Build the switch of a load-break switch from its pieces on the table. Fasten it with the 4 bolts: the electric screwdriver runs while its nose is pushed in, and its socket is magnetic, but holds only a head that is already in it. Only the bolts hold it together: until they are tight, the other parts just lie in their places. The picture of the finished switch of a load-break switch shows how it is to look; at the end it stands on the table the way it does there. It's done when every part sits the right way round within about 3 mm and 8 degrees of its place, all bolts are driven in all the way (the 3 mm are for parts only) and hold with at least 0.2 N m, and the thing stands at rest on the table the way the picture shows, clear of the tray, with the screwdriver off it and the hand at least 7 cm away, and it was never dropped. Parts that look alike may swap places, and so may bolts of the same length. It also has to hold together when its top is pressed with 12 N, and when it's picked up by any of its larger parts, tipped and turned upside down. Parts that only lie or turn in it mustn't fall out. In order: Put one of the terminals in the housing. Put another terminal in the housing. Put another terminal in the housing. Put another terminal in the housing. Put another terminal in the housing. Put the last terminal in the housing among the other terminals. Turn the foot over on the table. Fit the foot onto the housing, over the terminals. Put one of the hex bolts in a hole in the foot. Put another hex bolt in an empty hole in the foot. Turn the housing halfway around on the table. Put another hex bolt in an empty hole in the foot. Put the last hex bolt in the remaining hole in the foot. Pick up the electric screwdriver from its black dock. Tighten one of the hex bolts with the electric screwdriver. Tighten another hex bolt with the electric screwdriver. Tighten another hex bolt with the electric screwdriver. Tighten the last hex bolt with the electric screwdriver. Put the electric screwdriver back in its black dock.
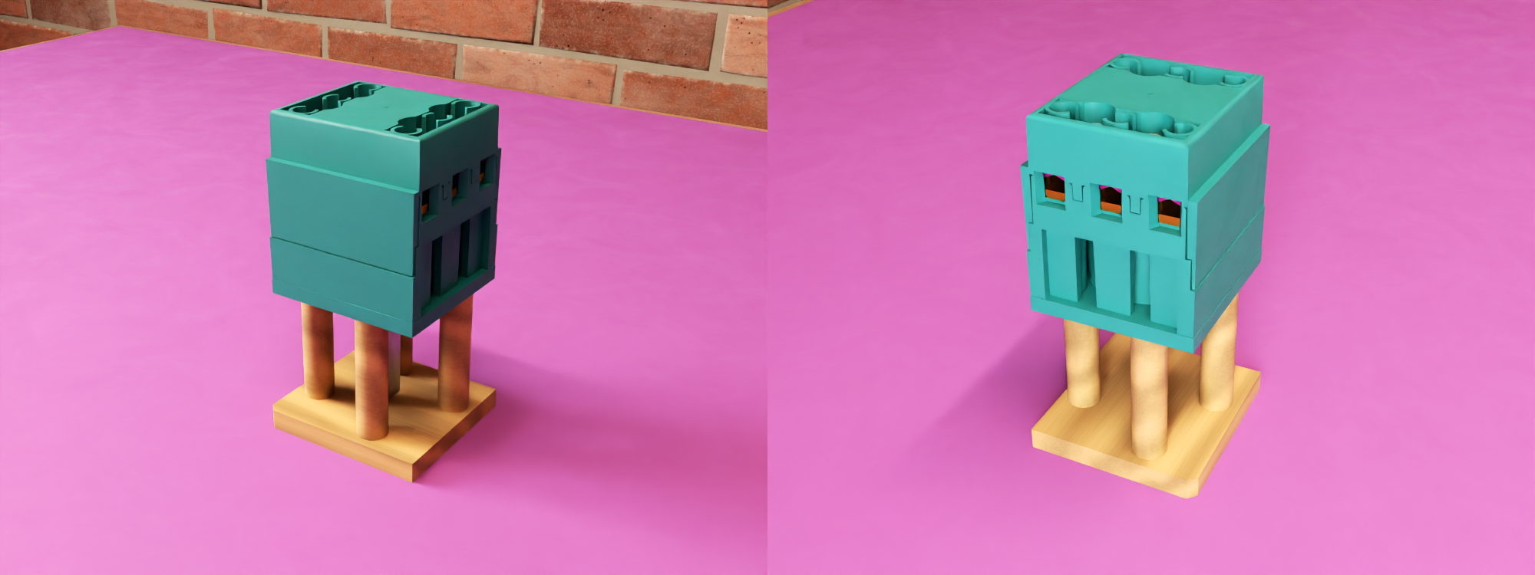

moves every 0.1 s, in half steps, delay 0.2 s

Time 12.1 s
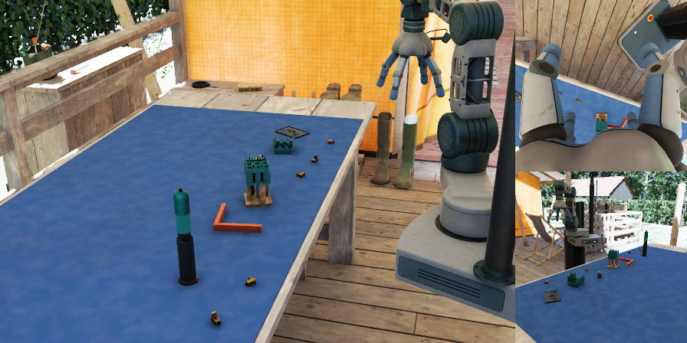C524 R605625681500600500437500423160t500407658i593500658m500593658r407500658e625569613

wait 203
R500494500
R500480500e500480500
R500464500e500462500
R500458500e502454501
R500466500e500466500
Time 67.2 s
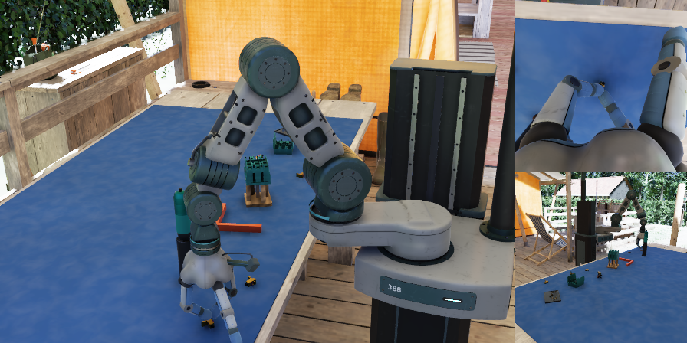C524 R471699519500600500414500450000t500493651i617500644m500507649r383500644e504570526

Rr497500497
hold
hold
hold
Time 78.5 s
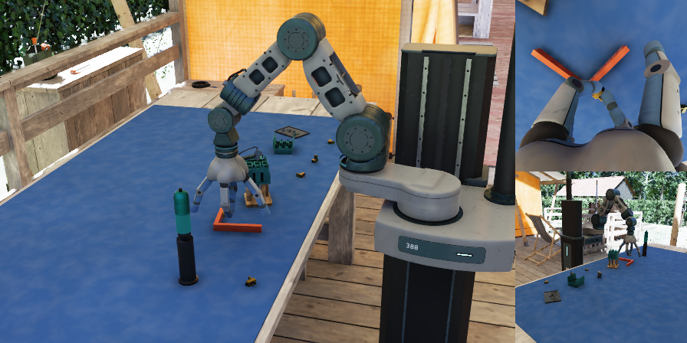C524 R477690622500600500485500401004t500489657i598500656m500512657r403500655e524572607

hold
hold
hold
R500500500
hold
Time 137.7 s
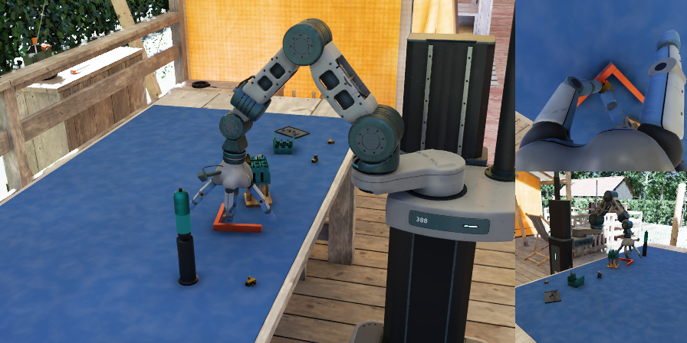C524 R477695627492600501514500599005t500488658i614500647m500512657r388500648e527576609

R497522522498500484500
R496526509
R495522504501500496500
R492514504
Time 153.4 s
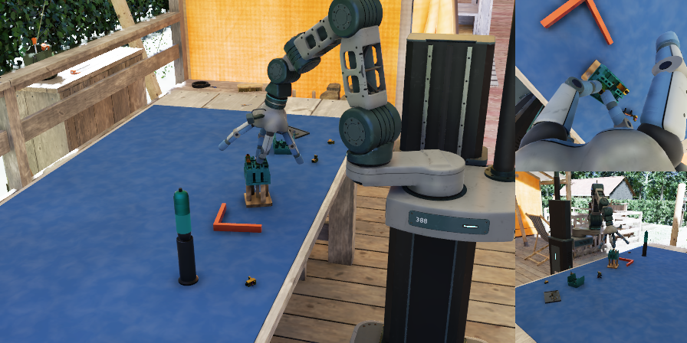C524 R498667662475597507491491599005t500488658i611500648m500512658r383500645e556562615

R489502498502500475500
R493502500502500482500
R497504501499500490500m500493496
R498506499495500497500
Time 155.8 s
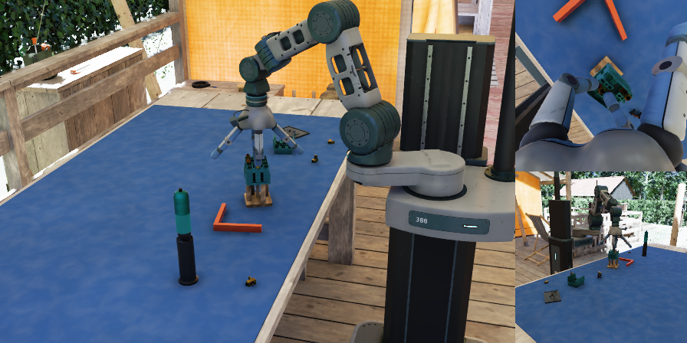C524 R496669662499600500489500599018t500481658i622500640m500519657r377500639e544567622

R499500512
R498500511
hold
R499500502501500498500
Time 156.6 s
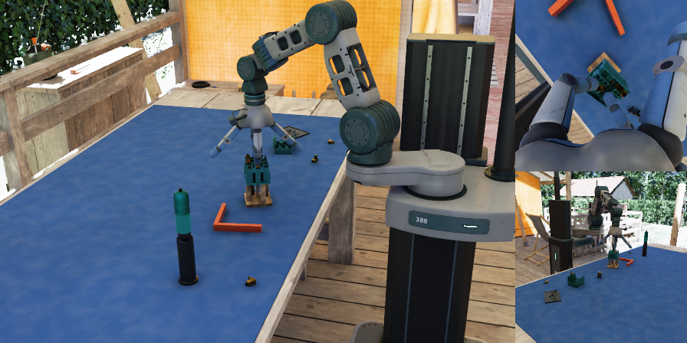C524 R496668665500600500489500599018t500481658i623500639m500519657r376500638e543567624

R502478497
R506470502
R511468505
R516472506
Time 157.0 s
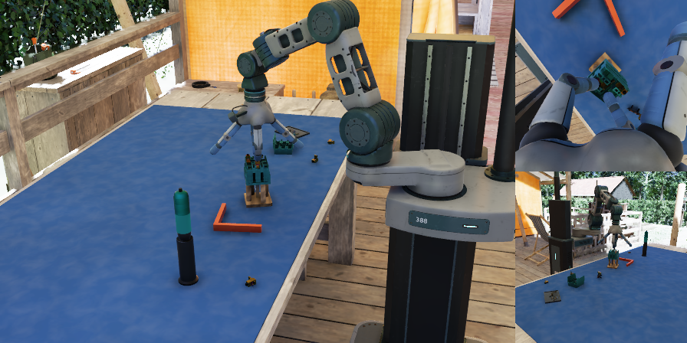C524 R496665664500600501489499599018t500481657i623500639m500519657r376500638e544567622

R512484503
R506494502
hold
hold
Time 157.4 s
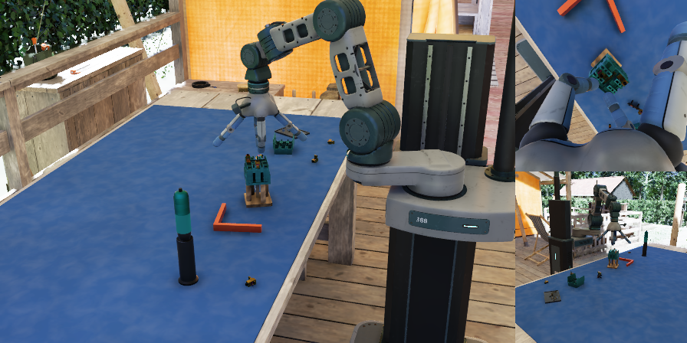C524 R498660665500600500489500599018t500481657i623500639m500519657r376500638e547565621

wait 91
Rt500495502i499500501m500504502r502500501
Rt500476507i491500507m500524507r509500508
Rt500452506i480500514m500551506r520500514
Rt500439499i474500516m500564499r526500516
Rt500449493i478500512m500554493r522500512
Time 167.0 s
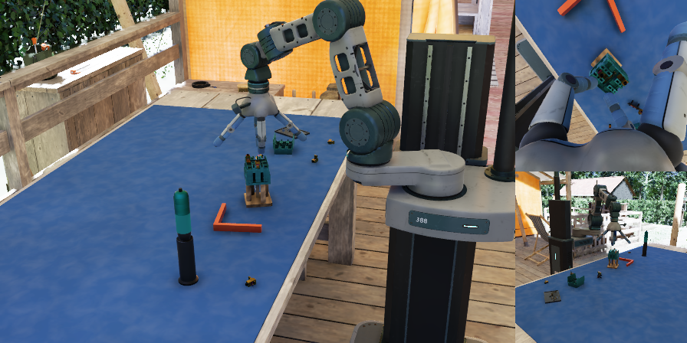C524 R498660665500600500489500599031t500474660i622500640m500525660r379500640e547565621

Rm500532493
Rr506500503
hold
Ri499500501
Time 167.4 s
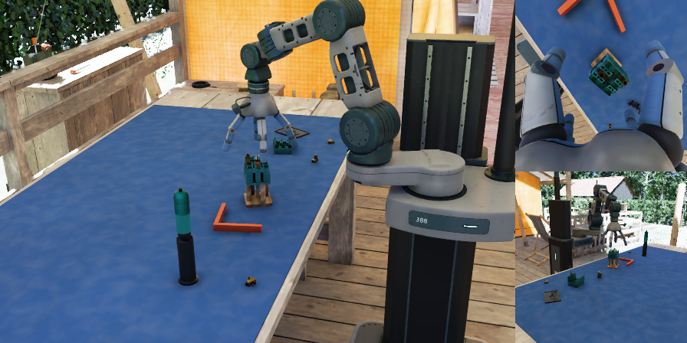C524 R498660665500600500489500599159t500410659i596500656m500589659r404500656e547565621

hold
hold
R500492500t500509500i491500500m500492500r509500500
R502474504t500512500i488500500m500488500r512500500
R510460514t500512500i489500500r511500500
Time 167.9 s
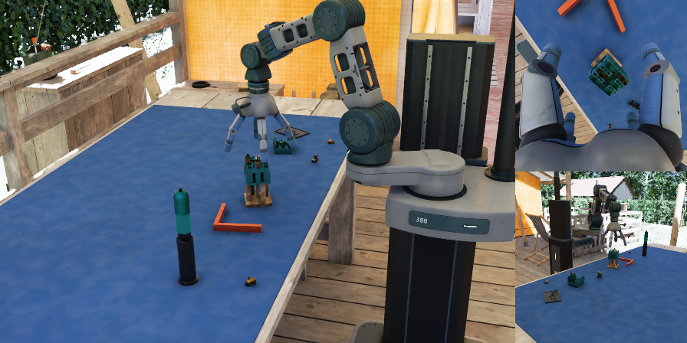C524 R498660665500600500489500599160t500407657i594500658m500593658r406500658e547565621

R527470545t500511499i489500499m500490499r510500499
R545488573t500512500i489500500m500490500r511500500
R553500589t500512500i489500500m500489500r511500500
R557502587t500513500i488500500m500489500r512500500
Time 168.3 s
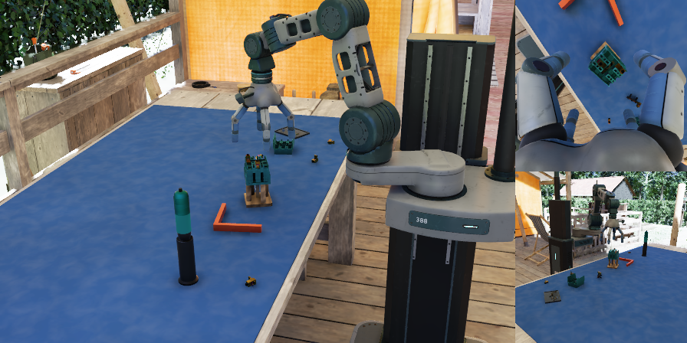C524 R502654671500600501489499599136t500424657i579500658m500579658r421500658e549564621

R561502585t500512500i489500500m500489500r511500500
R562500587500500500500t500512500i489500500m500489500r511500500
R559500588t500512500i489500500m500489500r511500500
R555500590t500512500i488500500m500489500r511500500
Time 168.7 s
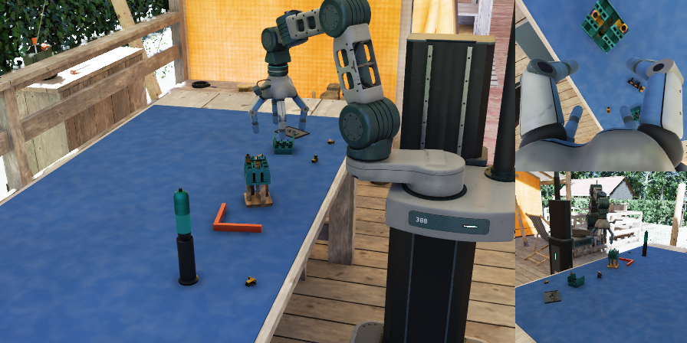C524 R514654689500600500489500599108t500439657i565500658m500566658r434500658e552565632

R554500592t500512500i488500500m500489500r512500500
R554500595t500512500i488500500m500488500r512500500
R553498593t500512500i488500500m500488500r512500500
R552498591t500512500i488500500m500487500r513500500
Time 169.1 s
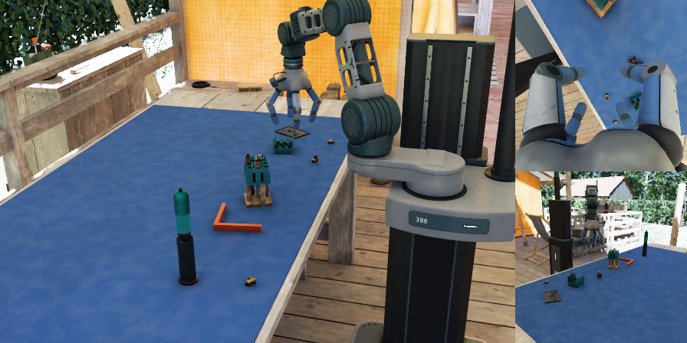C524 R525654708500600500489500599080t500454658i552500658m500554658r447500658e555567644

R555500590t500512500i487500500m500487500r513500500
R558502590t500512500i487500500m500487500r513500500
R559502588t500512500i487500500m500487500r513500500
R553512582t500512500i487500500m500487500r513500500
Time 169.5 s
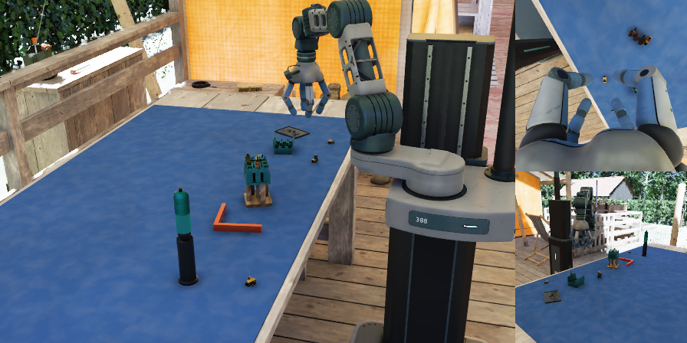C524 R537654727500600499489501599050t500469658i538500658m500539658r462500658e558572659

R543540568t500511500i487500500m500487500r513500500
R530564549t500506500i487500500m500487500r513500500
R513576523t500502499i495500499m500494499r505500499
R502574504t500511495i486500493m500485493r515500493
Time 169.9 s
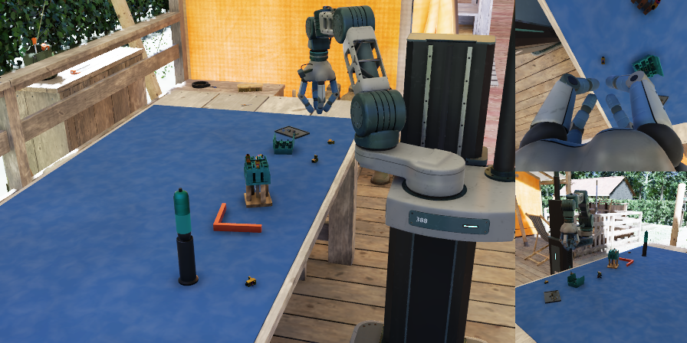C524 R547660743500600499489501599021t500484658i522500658m500524658r477500658e563578673

R498560499t500520489i474500483m500473483r527500483
R499540502t500525484i465500474m500465474r536500474
R500520500i470500478m500472479r529500478
Rt500519487i473500480m500475481r527500479
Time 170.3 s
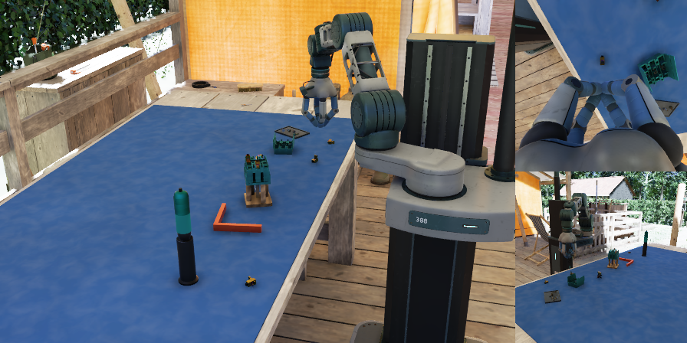C524 R548673745500600500489500599000t500492654i511500653m500509653r489500654e563584678

Rt500518488i474500481m500476482r526500480
Rm500477483r526500481
hold
R500500500t500517488
Rt500517489i475500482
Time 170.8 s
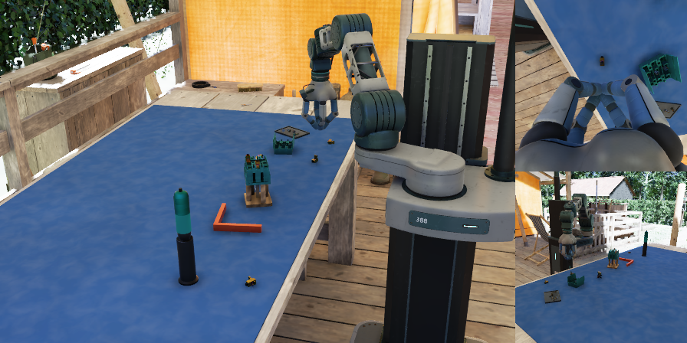C524 R548675745500600500489500599000t500492654i510500653m500509652r490500654e563584679

Rr525500482
hold
hold
Rm500478484
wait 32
R497504501500508500500
R489516502500524500500
R479532503500546500500
R468548505500570500500
R462560506500582500500e479534520
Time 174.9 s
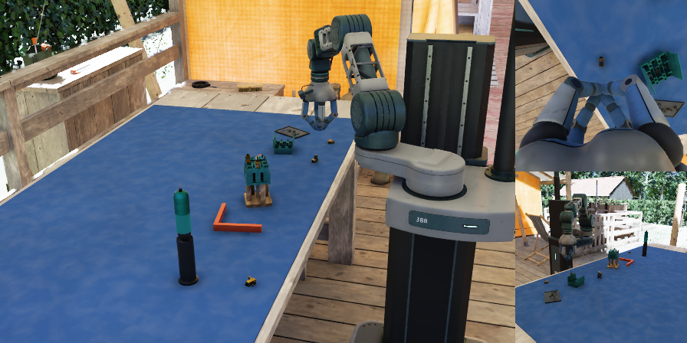C524 R547676745500600500497500600000t500492654i510500653m500509652r490500654e562585679

R464568503500582500500
R476570503502570501500
R487564498502540501500
R497548498502514501500
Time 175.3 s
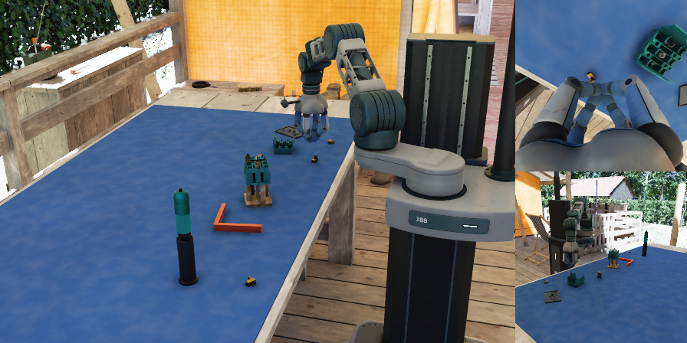C524 R540688746500600499548500588000t500492654i510500653m500509652r490500654e558593683

R506530499
R509516497
R510508492
R511502491
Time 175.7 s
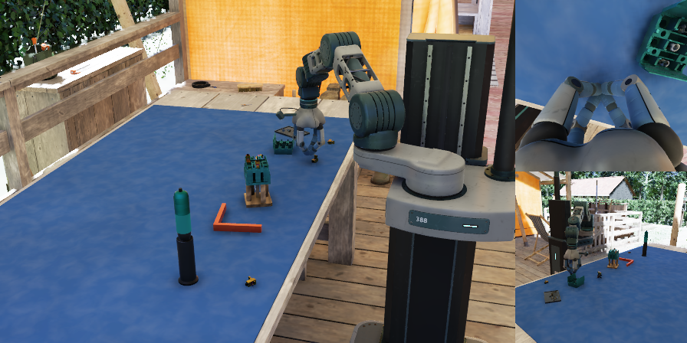C524 R539698746500600500563500577000t500492654i510500653m500509652r490500654e556598685

R514500490
R514500490
R514500490
R513498492
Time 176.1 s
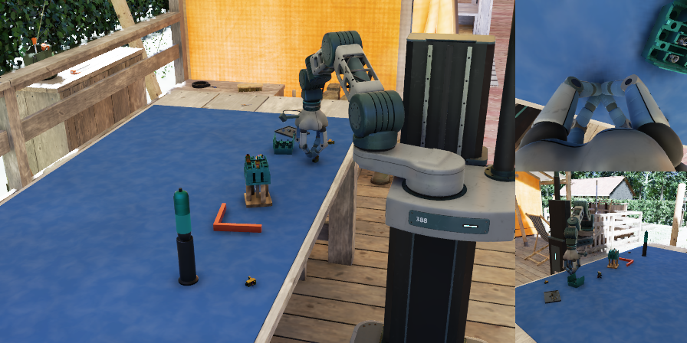C524 R541699744500600500563500578000t500492654i510500653m500509652r490500654e557597685

R514498490
R512494489
R509488490
R507474493
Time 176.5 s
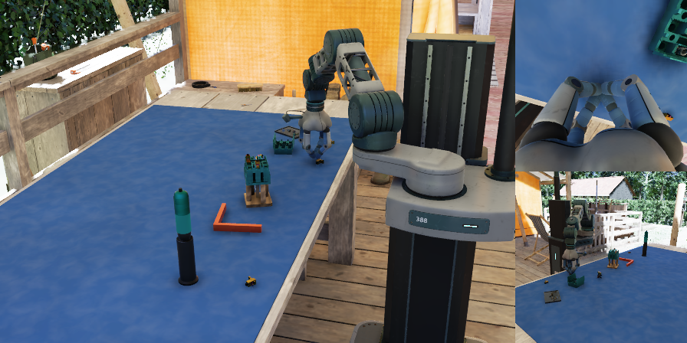C524 R544699742500600500563500578000t500492654i510500653m500509652r490500654e558595683

R509456497
R514438500
R523430498
R525434495
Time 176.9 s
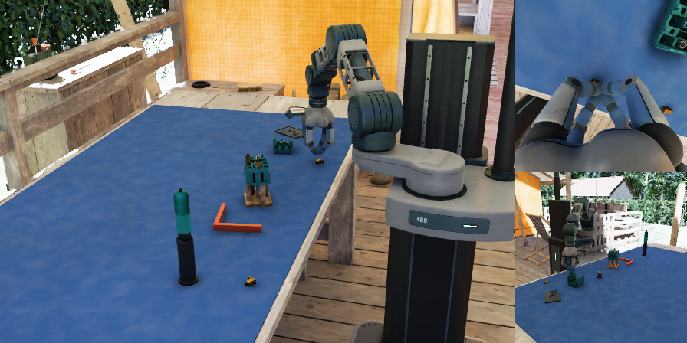C524 R546694741500600500563500578000t500492654i510500653m500509652r490500654e559591681

R521448495
R514466497
R506484499
hold
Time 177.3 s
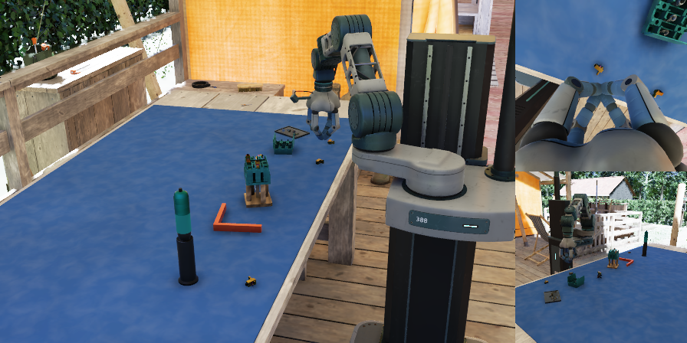C524 R550681740500600500563500578000t500492654i510500653m500509652r490500654e562584676

hold
R499500502
hold
hold
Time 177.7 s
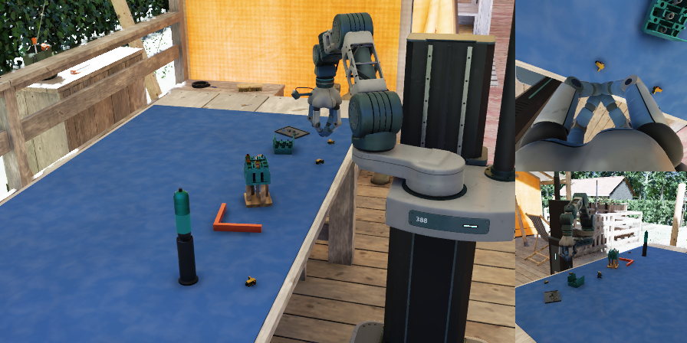C524 R551679740500600500563500578000t500492654i510500653m500509652r490500654e563583676

hold
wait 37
R502500504505496496500
R510502514515484488500
R517506526527468477500
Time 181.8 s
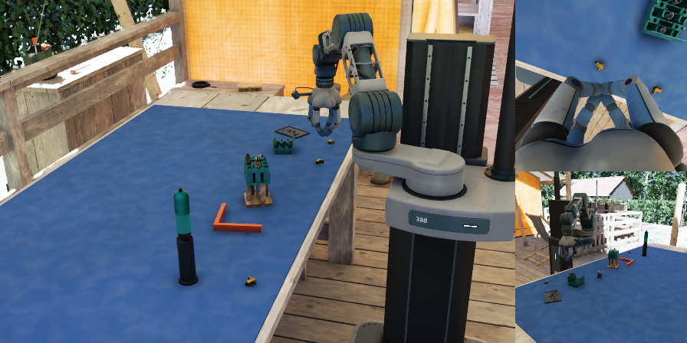C524 R551679740500600500563500578000t500492654i510500653m500509652r490500654e563583676

R523512537538452465500
R529516546544442453500
R533518551546440439500
R535520555544442431500
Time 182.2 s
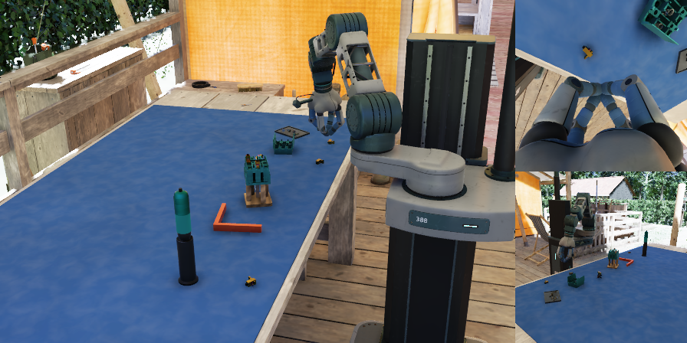C524 R555681747514596523539473588000t500492654i510500653m500509652r490500654e558583672

R537522556540444426500
R532532548533454430500
R521548536524468446500
R513558521515482467500
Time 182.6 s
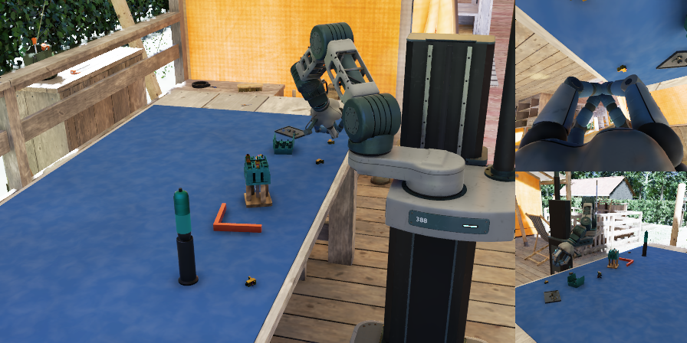C524 R563685760538572558483444581000t500492654i510500653m500509652r490500654e548589671

R506554509
R504544501
R503536499503500499500
R503528499
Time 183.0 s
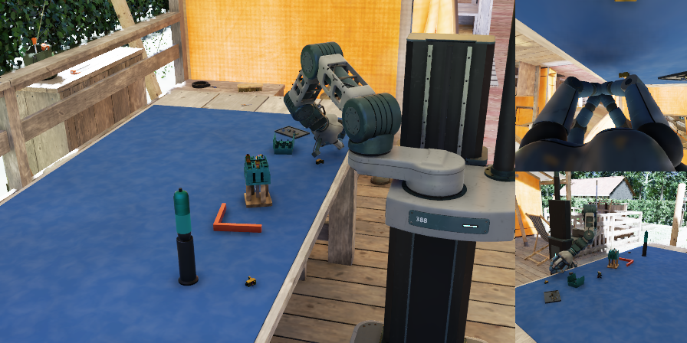C524 R566695764544558569463442573000t500492654i510500653m500509652r490500654e542603676

hold
R500504500
R500500500
hold
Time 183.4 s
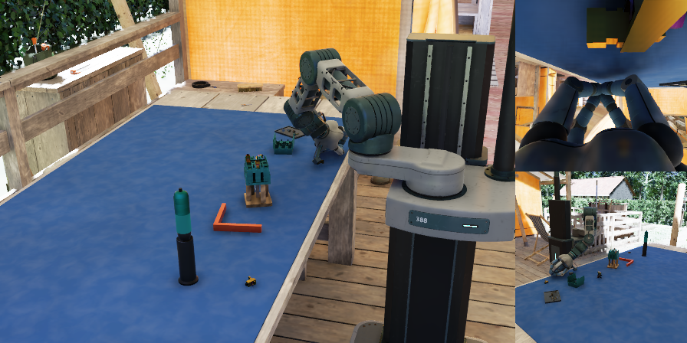C524 R566699764544557569463442572000t500492654i510500653m500509652r490500654e542608678

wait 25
R500496500
R501476498
R497456493496498499500
R486440478476490500500
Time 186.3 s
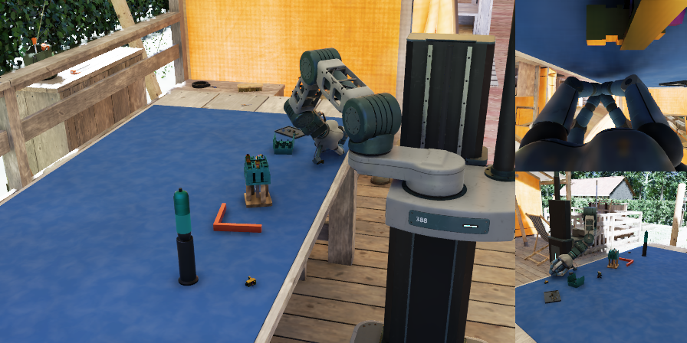C524 R566699764544557569463442572000t500492654i510500653m500509652r490500654e542608678

R474440463454480500500
R461454450435466504500
R451472440422456508500
R446480437419448513500
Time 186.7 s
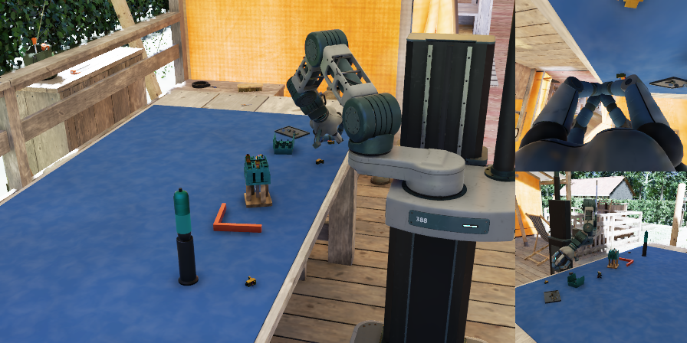C524 R562688758538571560455458579000t500492654i510500653m500509652r490500654e545594673

R446484437423446518500
R452486446435450521500
R461490457447456522500
R474492468461466519500
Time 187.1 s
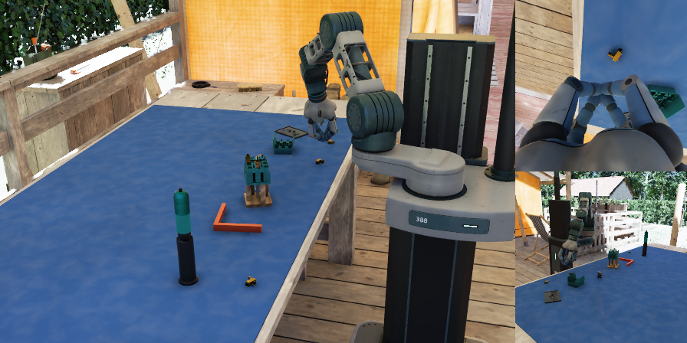C524 R551685744515596523429494571000t500492654i510500653m500509652r490500654e555582671

R484496477473478515500
R492498487486488510500
hold
hold
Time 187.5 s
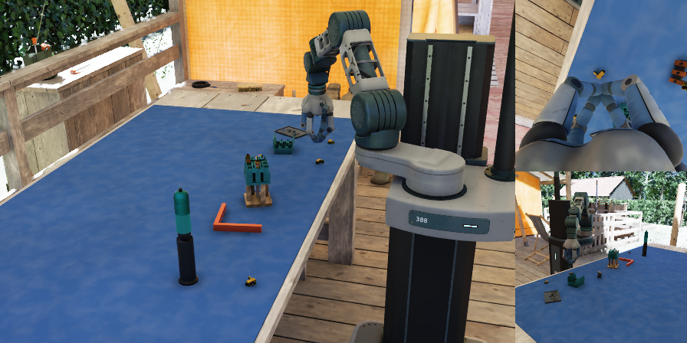C524 R545684738501600501416501555000t500492654i510500653m500509652r490500654e560582676

hold
hold
Rt500513492i482500489m500482488r519500488
Rt500493504i504500502m500501502r493500504
Rt500459512i560500511m500529511r440500511
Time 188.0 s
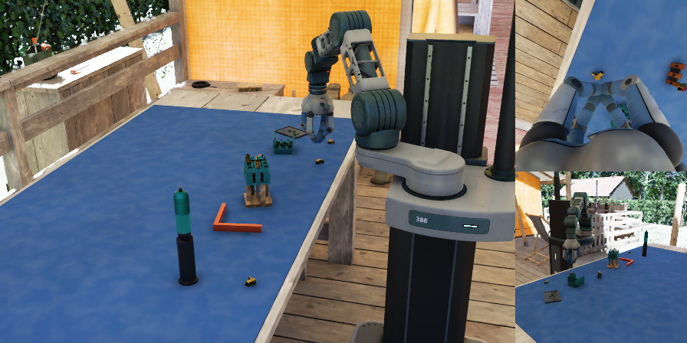C524 R545684737500600500416500554000t500492654i510500653m500509652r490500654e561582677

Rt500430507i595500498m500572508r405500497
Rt500432500i594500487m500580502r407500485
Rt500457494i559500479r441500479
Rt500477494i528500483m500528493
